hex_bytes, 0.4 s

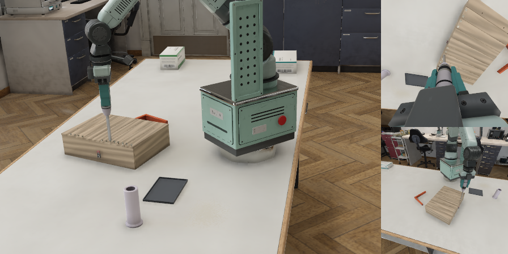R -304 539 1632, 0 100 1, -11 -1 99, 32. Camera 772, -2 37 93, 100 5 0

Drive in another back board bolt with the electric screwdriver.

7FF80483F800800800FF8
